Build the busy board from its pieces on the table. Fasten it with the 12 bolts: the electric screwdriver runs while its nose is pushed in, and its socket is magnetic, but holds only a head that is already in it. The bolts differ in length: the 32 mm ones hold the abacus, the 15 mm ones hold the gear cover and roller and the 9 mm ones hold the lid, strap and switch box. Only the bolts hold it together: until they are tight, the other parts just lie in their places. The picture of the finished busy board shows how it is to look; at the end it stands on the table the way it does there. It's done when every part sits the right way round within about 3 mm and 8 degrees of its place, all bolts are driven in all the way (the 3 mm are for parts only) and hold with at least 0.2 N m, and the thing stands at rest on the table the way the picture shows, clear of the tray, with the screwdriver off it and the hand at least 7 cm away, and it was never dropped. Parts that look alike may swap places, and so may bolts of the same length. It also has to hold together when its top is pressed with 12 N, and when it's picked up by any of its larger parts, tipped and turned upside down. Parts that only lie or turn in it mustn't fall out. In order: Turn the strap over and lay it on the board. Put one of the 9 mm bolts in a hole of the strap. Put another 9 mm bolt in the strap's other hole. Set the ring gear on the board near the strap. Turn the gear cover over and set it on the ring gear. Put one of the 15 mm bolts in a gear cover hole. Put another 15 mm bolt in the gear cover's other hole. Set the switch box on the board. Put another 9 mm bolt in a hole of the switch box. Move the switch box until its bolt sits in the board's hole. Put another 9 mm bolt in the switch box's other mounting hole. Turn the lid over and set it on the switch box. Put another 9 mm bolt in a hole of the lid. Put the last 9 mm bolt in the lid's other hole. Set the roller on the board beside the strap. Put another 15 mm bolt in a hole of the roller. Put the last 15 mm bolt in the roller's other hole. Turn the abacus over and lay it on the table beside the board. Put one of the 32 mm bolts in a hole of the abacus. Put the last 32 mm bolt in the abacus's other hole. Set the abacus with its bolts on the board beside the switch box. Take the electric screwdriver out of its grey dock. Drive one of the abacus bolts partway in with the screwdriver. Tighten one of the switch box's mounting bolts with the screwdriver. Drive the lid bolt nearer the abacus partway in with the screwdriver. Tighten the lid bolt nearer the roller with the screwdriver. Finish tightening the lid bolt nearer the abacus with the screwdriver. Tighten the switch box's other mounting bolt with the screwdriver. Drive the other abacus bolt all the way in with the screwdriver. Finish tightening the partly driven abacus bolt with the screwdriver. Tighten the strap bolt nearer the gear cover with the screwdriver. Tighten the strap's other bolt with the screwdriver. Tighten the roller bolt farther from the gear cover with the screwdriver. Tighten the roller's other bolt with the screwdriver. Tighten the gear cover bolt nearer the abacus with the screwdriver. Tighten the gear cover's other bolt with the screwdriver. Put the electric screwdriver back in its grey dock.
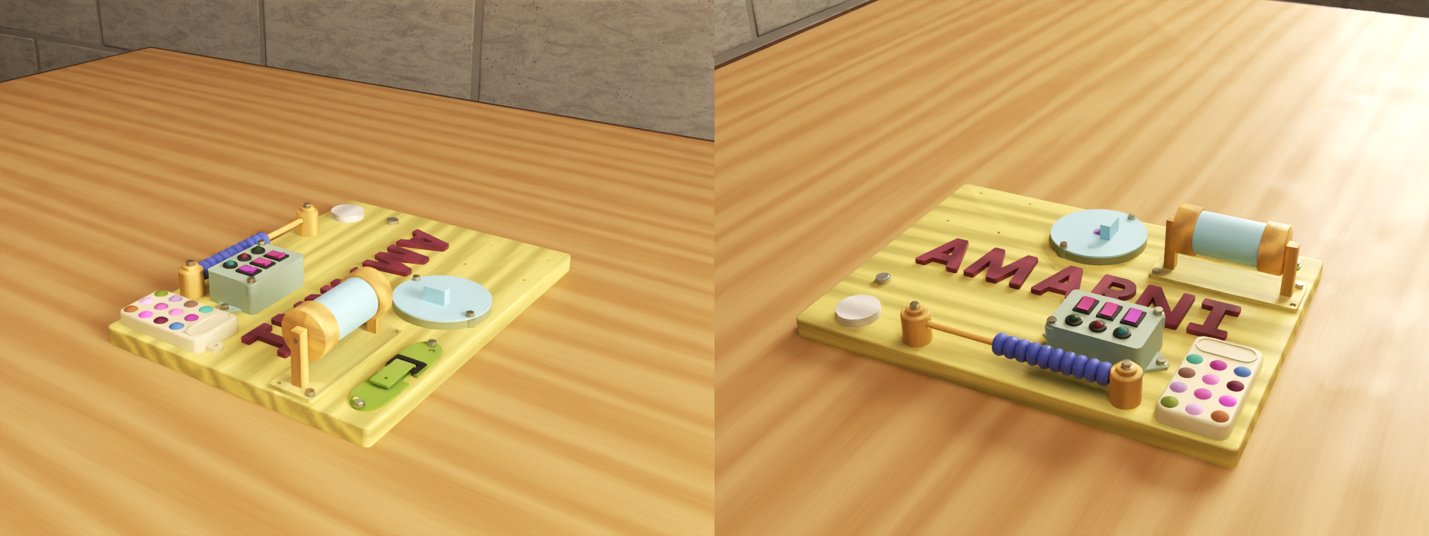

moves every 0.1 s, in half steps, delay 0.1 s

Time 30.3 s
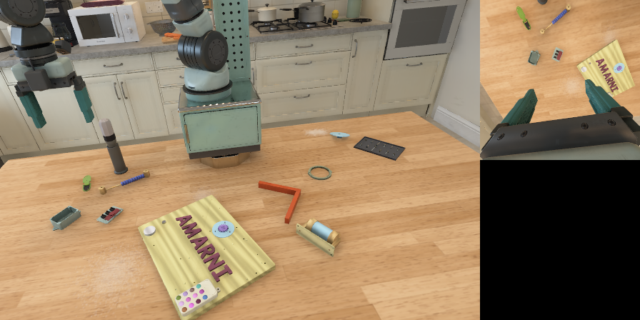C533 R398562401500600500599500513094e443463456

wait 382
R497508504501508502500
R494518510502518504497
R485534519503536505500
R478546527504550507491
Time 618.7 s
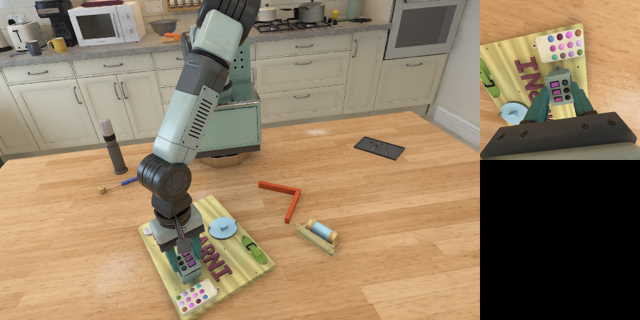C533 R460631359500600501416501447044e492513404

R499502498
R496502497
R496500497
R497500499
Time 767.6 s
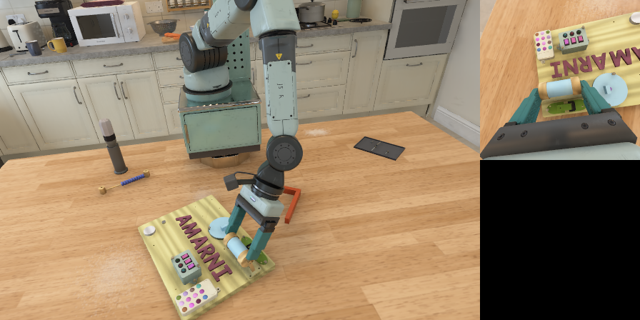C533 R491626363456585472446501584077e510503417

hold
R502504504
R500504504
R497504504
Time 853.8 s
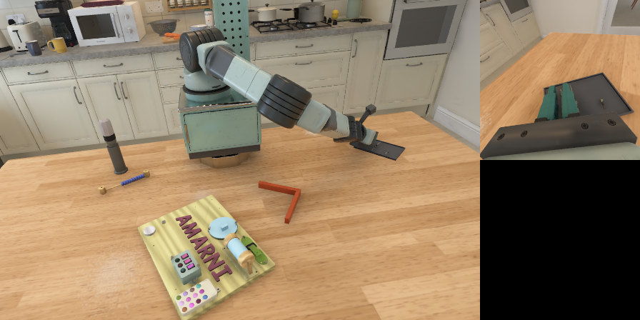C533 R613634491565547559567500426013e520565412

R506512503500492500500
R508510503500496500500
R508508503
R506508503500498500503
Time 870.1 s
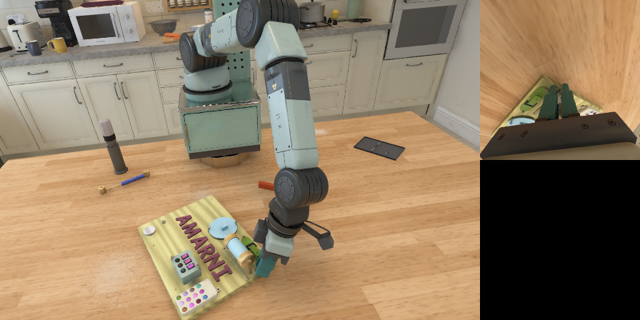C533 R502636354467595497490493401012e511520409

hold
hold
hold
hold
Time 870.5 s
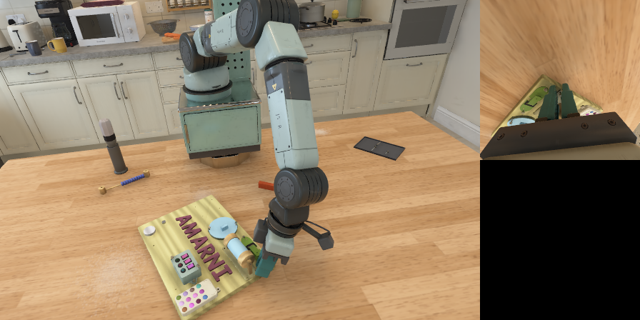C533 R502636354467595497490493401012e511520409

hold
hold
hold
hold
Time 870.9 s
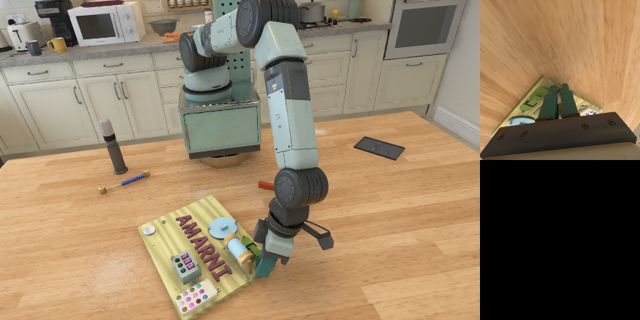C533 R502636354467594497490493401012e511520409

hold
hold
hold
hold
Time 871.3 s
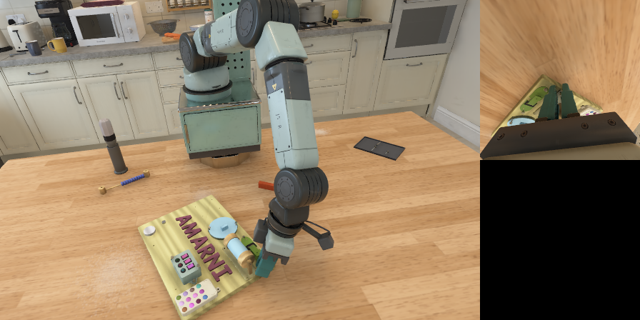C533 R502636354467595497490493401012e511520409

hold
hold
hold
hold
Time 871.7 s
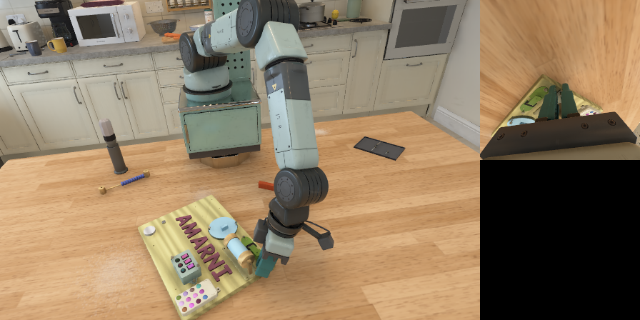C533 R502636354467594497490493401012e511520409

hold
hold
hold
hold
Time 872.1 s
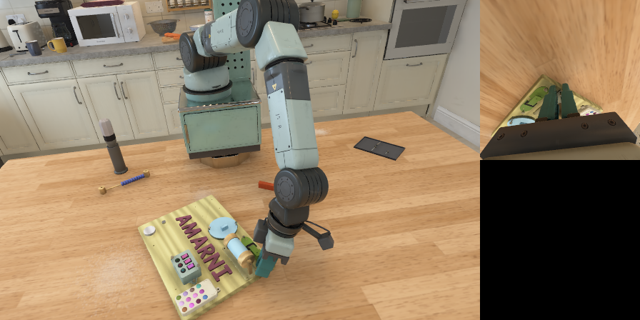C533 R502636354467595497490493401012e511520409

hold
hold
hold
hold
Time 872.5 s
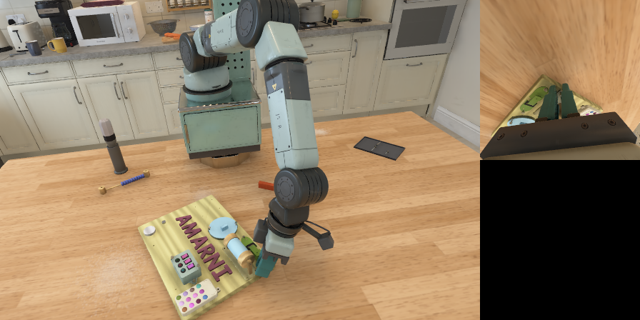C533 R502636354467595497490493401012e511520409

hold
hold
hold
hold
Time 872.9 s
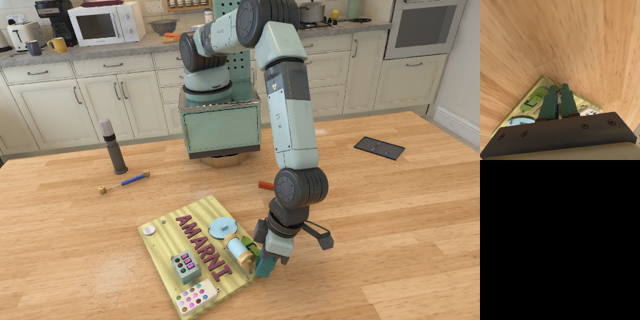C533 R502636354467595497490493401012e511520409

hold
hold
hold
hold
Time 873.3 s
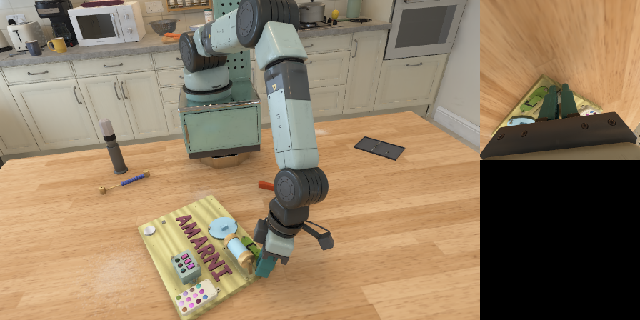C533 R502636354467595497490493401012e511520409

hold
hold
hold
hold
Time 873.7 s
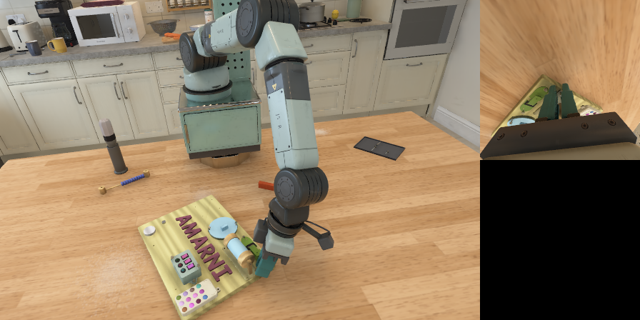C533 R502636354467595497490493401012e511520409

hold
hold
hold
hold
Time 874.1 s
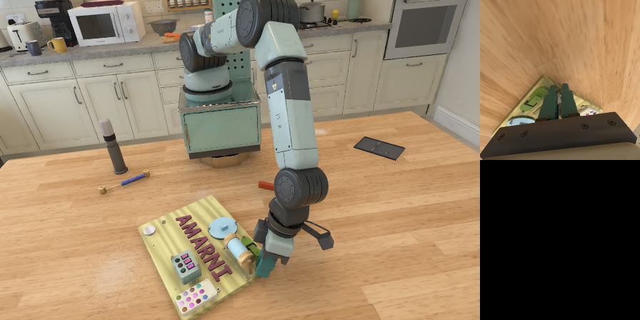C533 R502636354467595497490493401012e511520409

hold
hold
hold
hold
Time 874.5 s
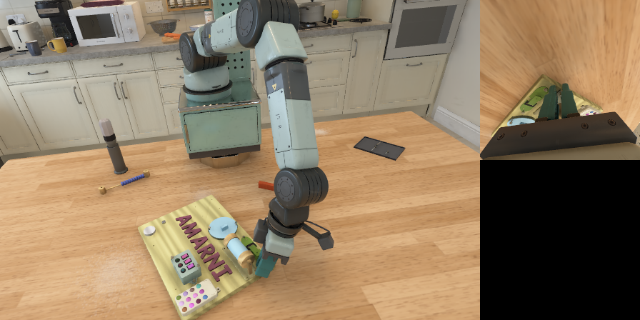C533 R502636354467594497490493401012e511520409

hold
hold
hold
hold
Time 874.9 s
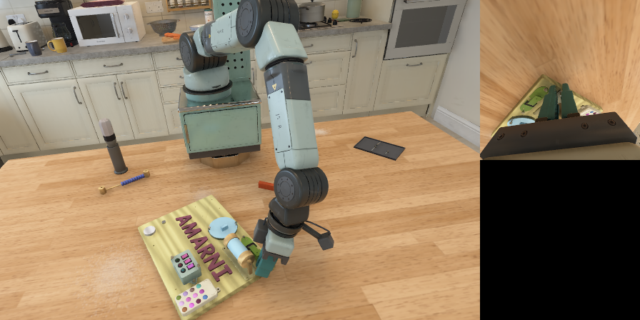C533 R502636354467594497490493401012e511520409

hold
hold
hold
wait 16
R502490504500498500500
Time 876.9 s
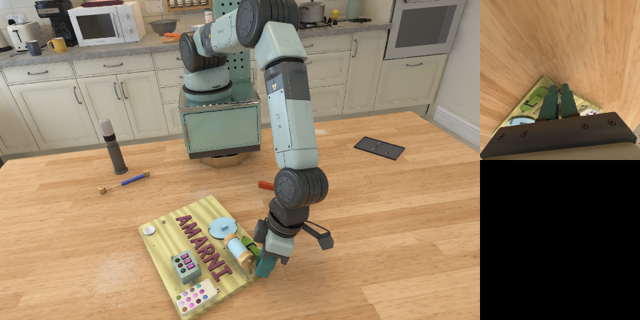C533 R502636354467595497490493401012e511520409

R508478507500494500500
R534478518505476497500
R563488530510456497504
R585498541514438497500
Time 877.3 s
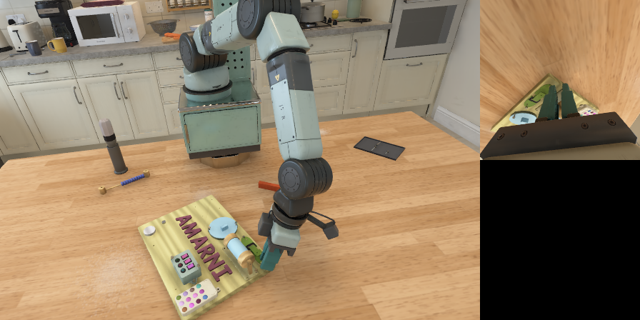C533 R508632357469595495506496400012e513515412

R592502547517430498503
R598504550517424498500e521490518
R598504553517424498500
R592504556515424499500
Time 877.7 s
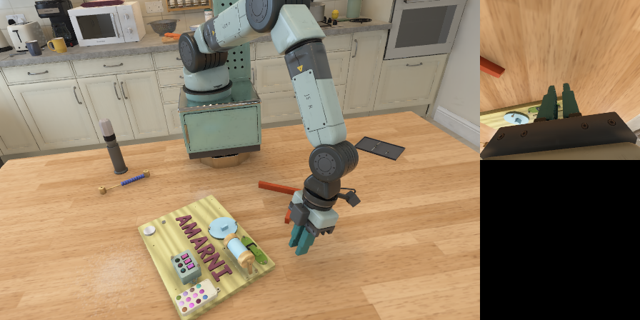C533 R528633367474596491555507417015e518512417

R591506563515422499504
R589504566516424501500
R586500566516424501506
R586498566513424500500
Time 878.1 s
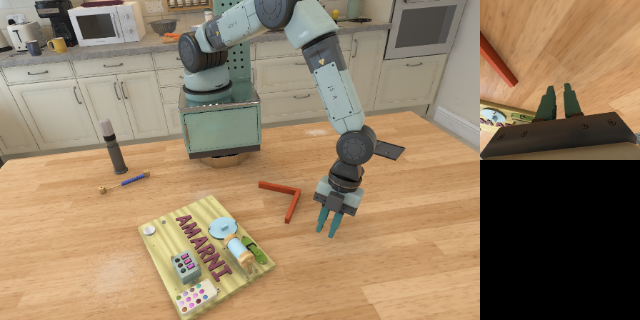C533 R546634380480597489590514459021e523511421

R587500572513422500500
R585504577513422500500e519504515
R580506580513424500500
R578504584512422501500
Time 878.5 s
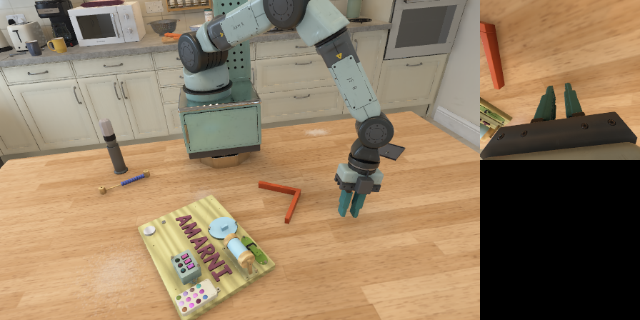C533 R564634396486598489598515515021e527512425

R571500585510424502500
R571498589512422501500
R570498587512422501500
R569498584510424502500
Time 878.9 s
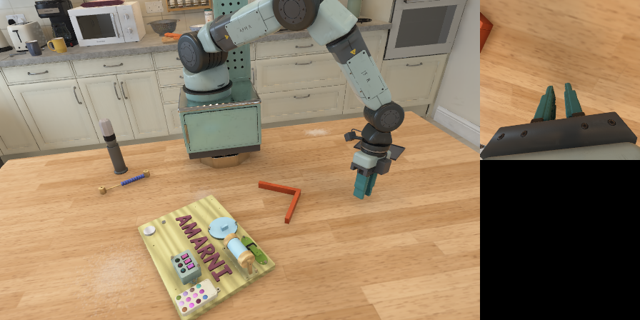C533 R579634414491599490574513566021e532513430

R570500587508422503500
R563500587507426501500
R562500592509424500500e522522516
R558502589509426500500
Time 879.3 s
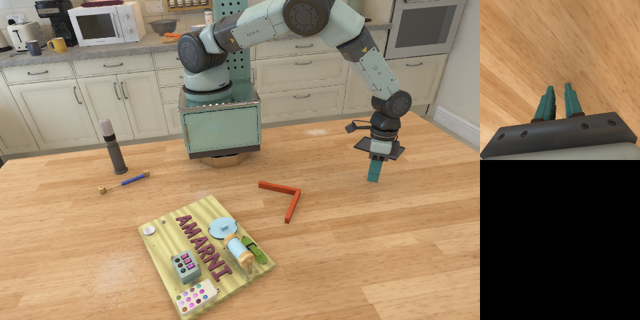C533 R592634432495600492529509595021e538517434

R561506595507426501500
R565508595507428501500
R564506588506432499500
R567504589506432499500
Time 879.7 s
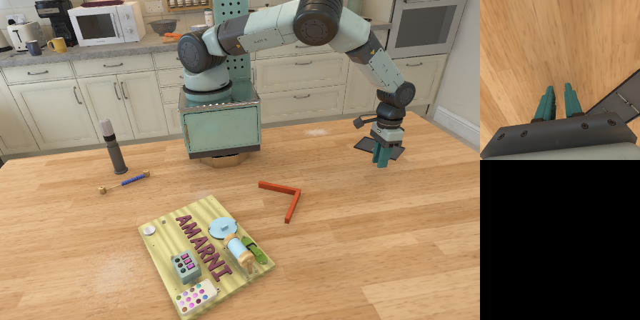C533 R605635451498600496477504597021e545525441

R566500587506436499500
R560502579506442499500
R549504567504452498500
R535504549502466499500
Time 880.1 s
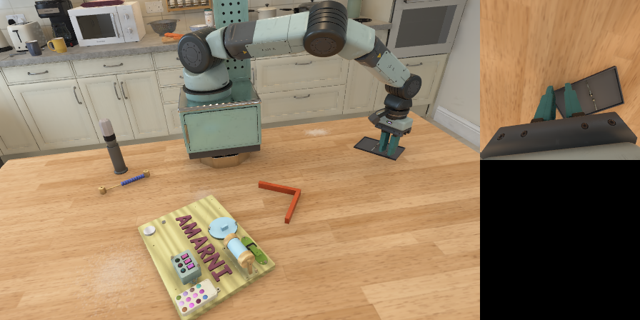C533 R617635468499600499440501580021e551533449

R525502534502478499500
R513502516502488499500
hold
hold
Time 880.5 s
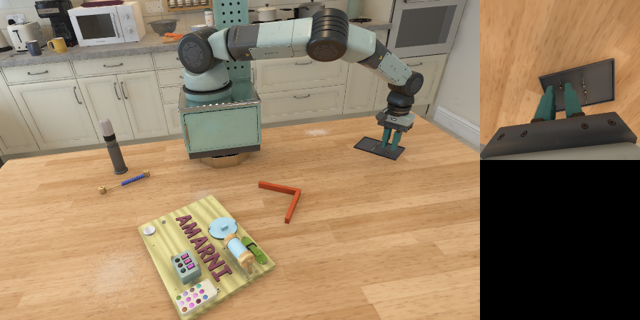C533 R621636472500600500431500573021e553536453

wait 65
R501502502500500500493
R501508502500504500500
R501516502500506500490
R500520500500506500500
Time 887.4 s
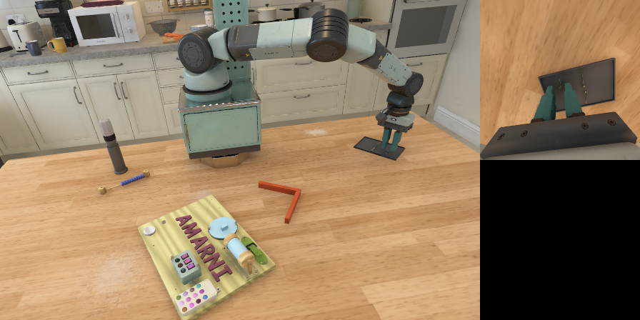C533 R621637472500600500433500574014e553537453

R500520500
R498514501
R499510503
hold
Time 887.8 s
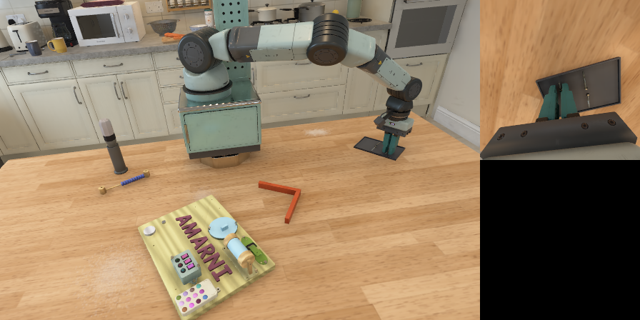C533 R621640473500600500434500575011e554539454

R500502500
R500502500500502500489
hold
hold
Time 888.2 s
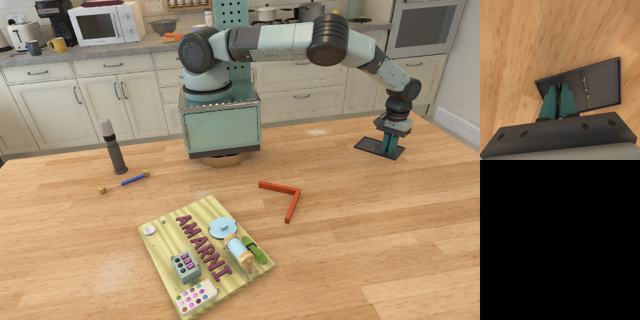C533 R621641473500600500435500576007e554539454

hold
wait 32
R496490497
R493476495e492480484
R475470482
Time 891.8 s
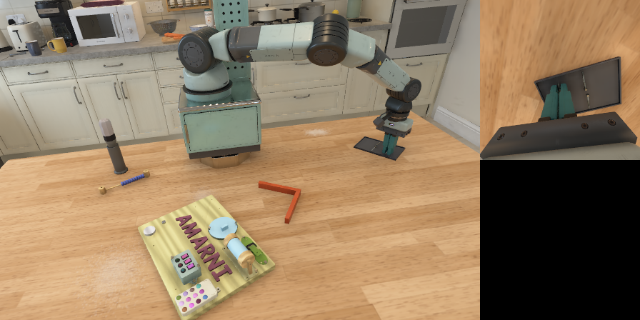C533 R620639472500600500435500576006e553537452

R454478468
R434486451500502500500
R421490444500504500500
R411492438500504500500
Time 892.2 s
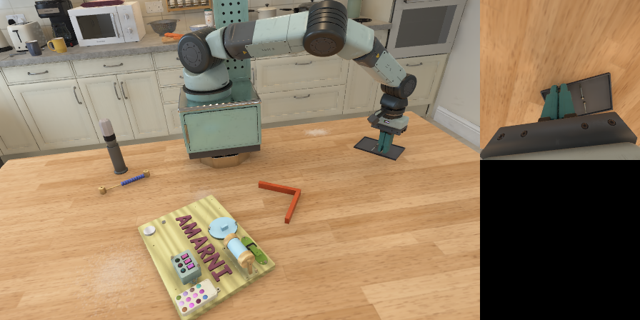C533 R610635465500600499435501576006e546526442

R408490440501504502500e446448440
R409494439501504502500
R412498440501504502500
R414500439500504500500
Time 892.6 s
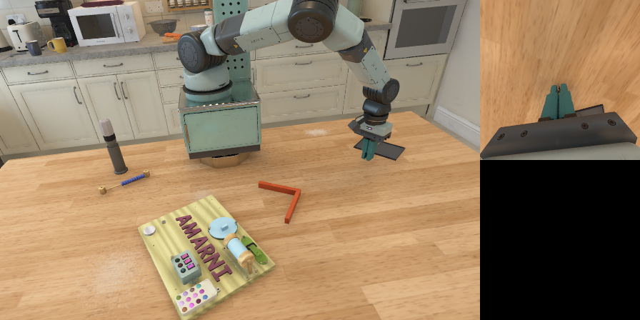C533 R591634452500600500438500578006e535517431

R414496439500506500500
R415494441500506500500
R413494442501506502500e442468463
R414494439501506502500
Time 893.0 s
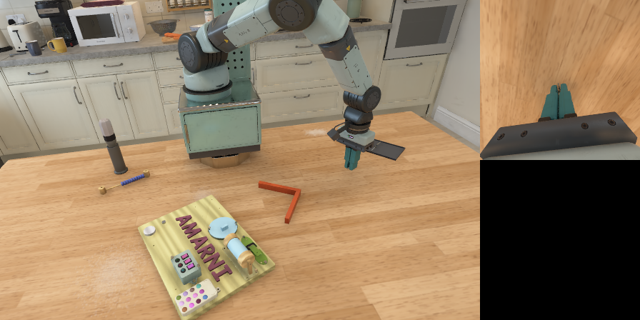C533 R573633440501600500441501581006e524509424

R413494433500506500500
R415496432498506501500
R416496429499506503500
R417496428501506502500e427488464
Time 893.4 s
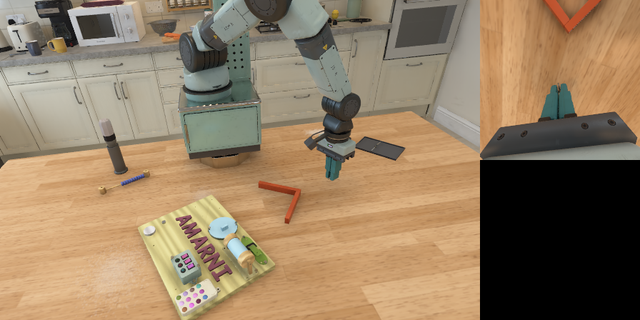C533 R555632426500600500444500583006e511504417

R417496428500508500500
R414496430500508500500
R417496435500506500500
R415494436500506500500
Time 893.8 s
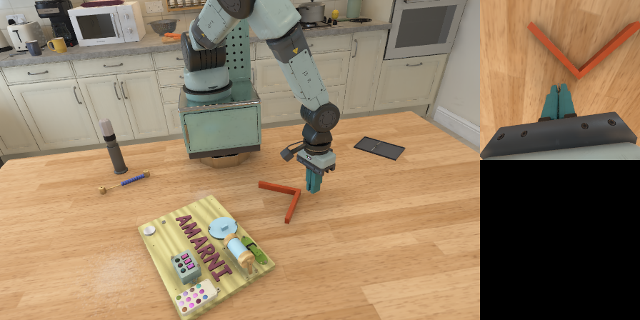C533 R538631412500600500449500586006e495501411

R413494437500508500500e417494480
R410498445500508500500
R405502452498508501500
R400502469498506501500
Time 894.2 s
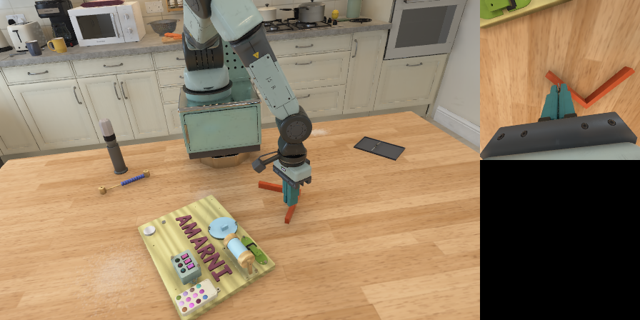C533 R520630400500600500453500588006e480500408

R396500487500506500500
R394498504500508500500
R391498512501508502500e441478513
R394504522501506502500
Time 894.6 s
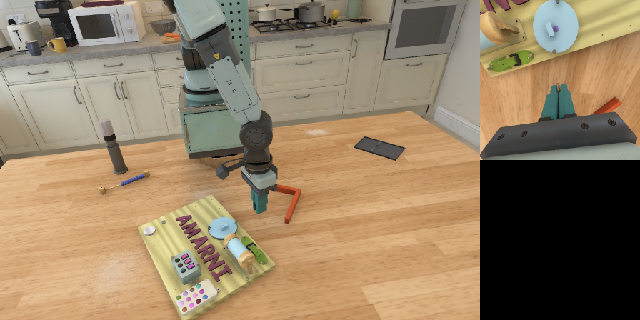C533 R498630398500600499458501591006e468495410

R403514526500506500500
R422520527500506500500e482500500
R442522523e461516494
R465526516501504502500
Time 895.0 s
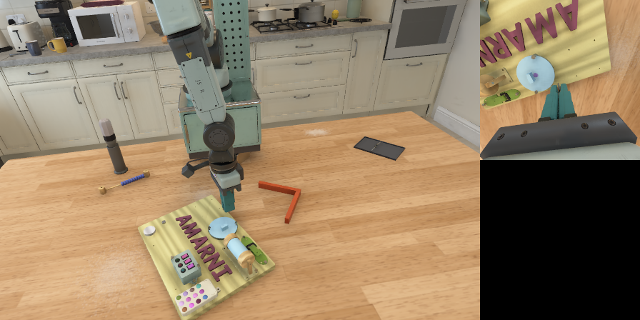C533 R479633403500600500461500592006e461495410

R488524506500502500514
R499516503500500500508
hold
R500502500
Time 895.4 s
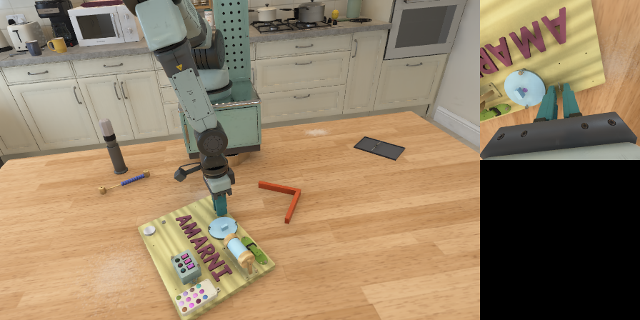C533 R477637404500600500462500593014e457499408

R500500500
R502492499499500503500
R502482499497500506500
R502480499494500514500
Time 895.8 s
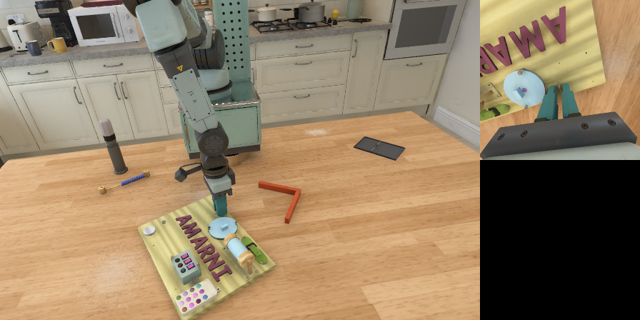C533 R477636404499600499462500593014e459498409

R500484500494500523500
R503484501492502531500
R504482503488502538503
R503486501487500540500
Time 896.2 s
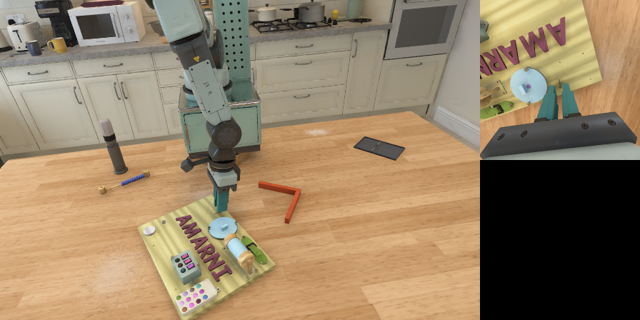C533 R477632404481598494463498593014e470496409

R501490502487500540506
R499496503487500540500
R500498500485500540503
R502498499485500540500
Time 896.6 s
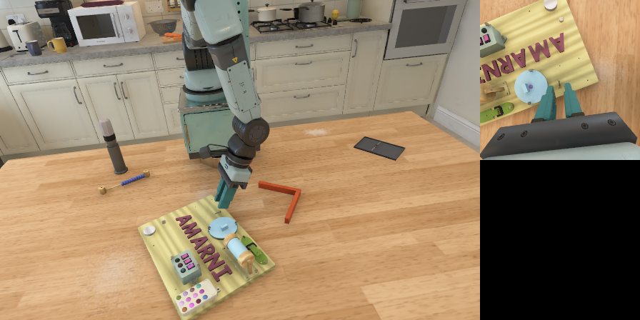C533 R477631404454588485464497593023e488501409

R501496502485500540500
R503498501485500540500
R504500500483500541500
R504498500482498539500
